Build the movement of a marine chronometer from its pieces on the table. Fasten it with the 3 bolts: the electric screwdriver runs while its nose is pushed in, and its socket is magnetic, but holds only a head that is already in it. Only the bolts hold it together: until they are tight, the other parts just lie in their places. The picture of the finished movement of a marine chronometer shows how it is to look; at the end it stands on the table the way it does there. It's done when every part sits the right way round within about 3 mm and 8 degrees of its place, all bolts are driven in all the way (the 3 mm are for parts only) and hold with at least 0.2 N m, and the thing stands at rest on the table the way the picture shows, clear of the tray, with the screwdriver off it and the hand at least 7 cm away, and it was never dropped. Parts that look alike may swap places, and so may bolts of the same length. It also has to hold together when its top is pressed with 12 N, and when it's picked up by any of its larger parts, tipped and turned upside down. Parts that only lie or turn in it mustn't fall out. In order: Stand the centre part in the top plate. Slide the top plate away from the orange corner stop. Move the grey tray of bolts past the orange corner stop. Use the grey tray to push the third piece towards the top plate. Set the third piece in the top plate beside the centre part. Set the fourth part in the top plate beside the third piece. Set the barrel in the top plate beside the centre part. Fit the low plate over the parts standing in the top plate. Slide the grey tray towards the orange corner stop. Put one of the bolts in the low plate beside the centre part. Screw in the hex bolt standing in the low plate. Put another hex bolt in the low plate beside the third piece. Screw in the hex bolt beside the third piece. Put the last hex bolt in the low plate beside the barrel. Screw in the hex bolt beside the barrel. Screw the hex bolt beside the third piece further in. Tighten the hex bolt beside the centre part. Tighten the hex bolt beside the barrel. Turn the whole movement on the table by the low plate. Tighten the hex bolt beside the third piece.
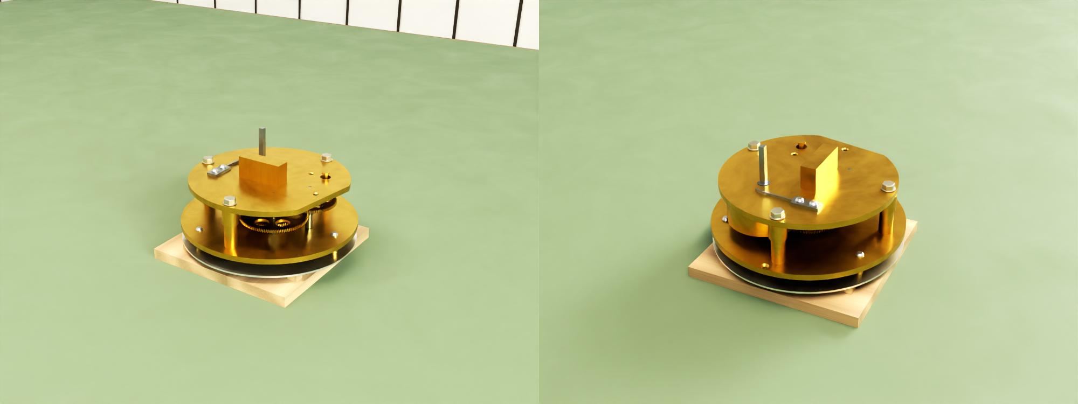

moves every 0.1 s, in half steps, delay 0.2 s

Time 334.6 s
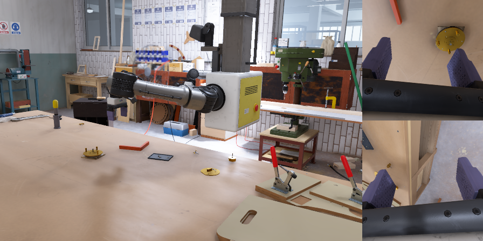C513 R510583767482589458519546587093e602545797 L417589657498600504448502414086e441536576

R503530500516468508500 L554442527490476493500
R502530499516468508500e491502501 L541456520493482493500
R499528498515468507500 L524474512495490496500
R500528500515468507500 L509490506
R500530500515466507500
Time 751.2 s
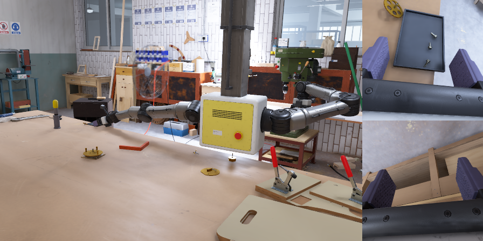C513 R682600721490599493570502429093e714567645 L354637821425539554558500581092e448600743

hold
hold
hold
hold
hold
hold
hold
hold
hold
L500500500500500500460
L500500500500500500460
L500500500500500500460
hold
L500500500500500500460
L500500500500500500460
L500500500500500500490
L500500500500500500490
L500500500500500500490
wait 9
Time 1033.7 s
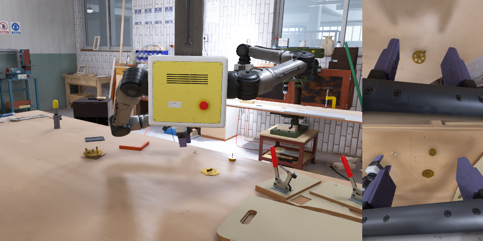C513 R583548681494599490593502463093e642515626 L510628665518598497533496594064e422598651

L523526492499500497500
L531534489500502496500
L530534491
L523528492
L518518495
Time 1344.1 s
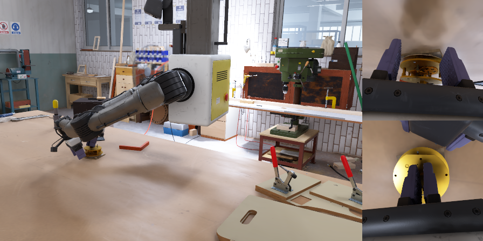C513 R386625643484592464404494528008e460554697 L374634635528593525439497579060e407577557

hold
hold
R498500500
R498502500e496494498
R500502500
R500502500
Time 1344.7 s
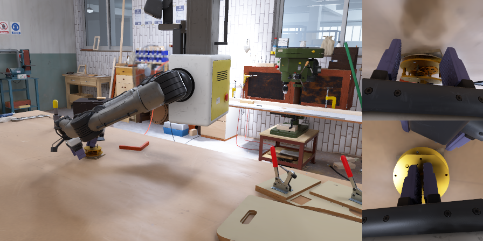C513 R386625643483592464404493528008e460554698 L374634635528593525439497579060e407577557

hold
hold
hold
hold
hold
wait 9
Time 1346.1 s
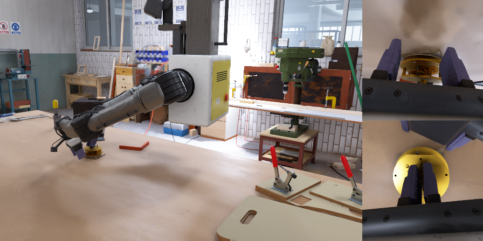C513 R386625643483592464404493528008e459553697 L374634635528593525439497579060e406577557

hold
hold
hold
hold
hold
hold
hold
hold
hold
hold
hold
hold
hold
hold
hold
hold
hold
hold
hold
hold
hold
hold
hold
hold
hold
hold
hold
hold
hold
hold
hold
hold
hold
hold
hold
hold
hold
hold
hold
hold
hold
hold
hold
hold
hold
hold
hold
hold
hold
hold
hold
hold
hold
hold
hold
hold
hold
hold
hold
R500502500
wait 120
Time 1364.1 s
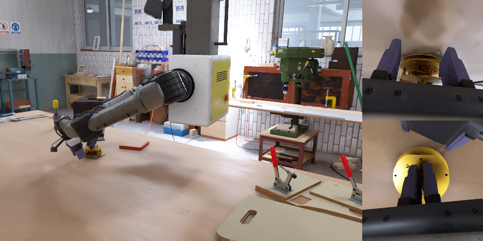C513 R386625643483592464404493528008e459553697 L374634635528593525439497579060e406577557

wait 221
L502500502
L506502505498500502500
L509502507
L511502507498500502500
L509502507498500502500
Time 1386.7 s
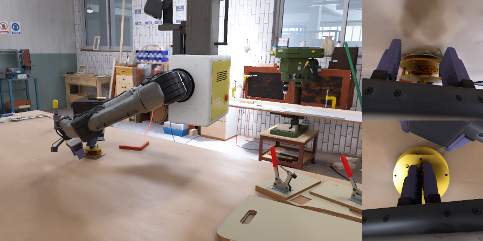C513 R386625643483592464404493528008e459553697 L374634636528593525439497579060e407577557

L509504509498500502500
L509504509
L509502507
L508502503502500498500
L504500500507500493500
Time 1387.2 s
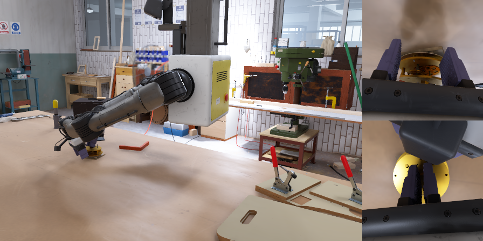C513 R386625643483592464404493528008e459553697 L377635638526594523439498580060e407578558

L504500500509500491500
L504500500509500489500
L504500500507500489500
L504498500507500489500
L504498500507500491500
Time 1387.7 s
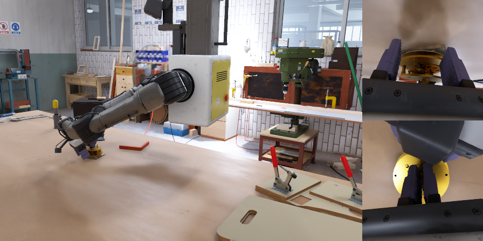C513 R386625643483592464404493528008e459553697 L378635638532591528439497579060e408579558

R500502500500500500500 L504498502509500491500
R500504500500500498500 L506498503507502493500
hold
L506500503502502498500
L504500500
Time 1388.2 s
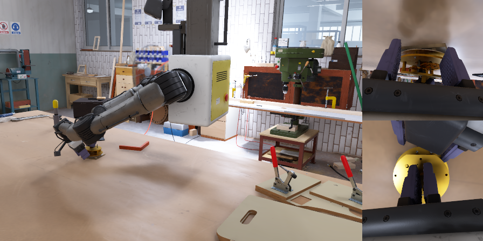C513 R386625643483592464404494528008e459554697 L378635638539586533438497579060e408580558

L504500500500500498500
L502500500500500498500
R500504500500500498500 L502500500
L502500498502500498500e498494498
R500504498502500498500
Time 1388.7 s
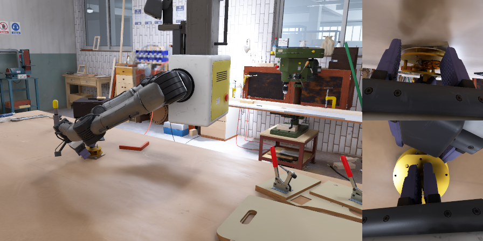C513 R386625643484592464404494528008e459554697 L379634639540585534439497579060e409581558

R500506500502500498500
hold
R500506500
hold
hold
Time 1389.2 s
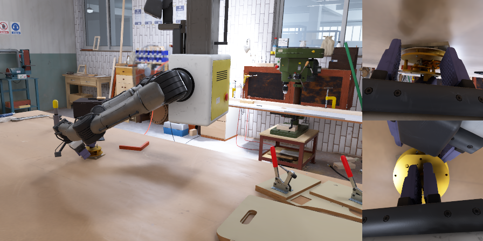C513 R385626643485592465404495528008e459553696 L379634639541584535439497579060e408580558

hold
hold
hold
hold
hold
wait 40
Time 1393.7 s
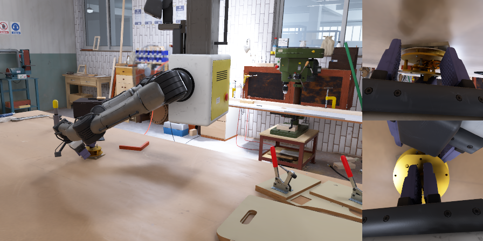C513 R385626643485592465404495528008e459553696 L379634639541584535439497579060e408580558

hold
hold
hold
hold
hold
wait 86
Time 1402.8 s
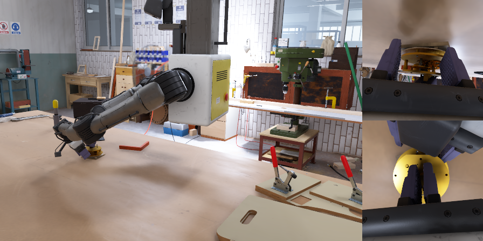C513 R385626643485592465404495528008e459553696 L379634639541584535439497579060e408580558

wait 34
L500500500498500502500
R500504500500500502500 L496500498495500506500
R500504500500500504500 L492500495493500509500
R500502500498500504500 L489500493493500511500
R500502500498500504500 L487500491491500513500
L485500488489500513500
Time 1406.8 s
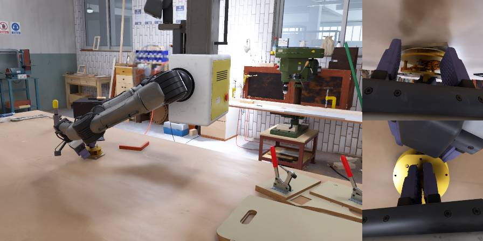C513 R385626643485592465404495528008e459553696 L378634638539586533439497579060e408579558

R500502500500500502500 L485498490491500513500
L487498491491500511500
L491500491493500509500
hold
hold
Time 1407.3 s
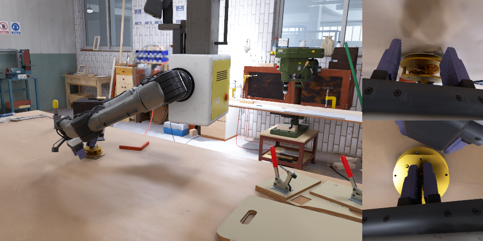C513 R386625643483592464404493528008e459553697 L375634636527593525439497579060e407577557

hold
hold
hold
hold
hold
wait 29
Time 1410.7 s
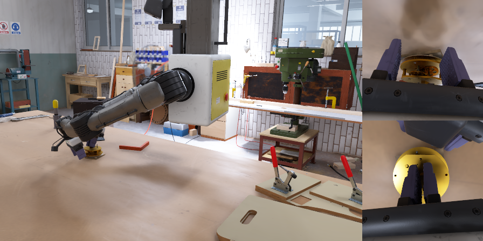C513 R386625643483592464404493528008e459553697 L374634635526594524439497579060e406577556

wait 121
L502500500
L508502501498502502500
L512504499
L514504499498500502500
L514502499498500502500
L514502501498500504500
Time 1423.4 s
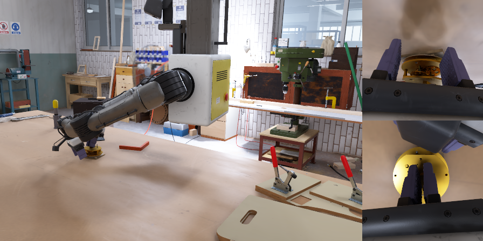C513 R385625643483592464404493528008e459553697 L375635635525594523440497580060e406577556

L512502501
L510502501500500500500
L506500501502500496500
L504500500505500492500
L504500502507500491500
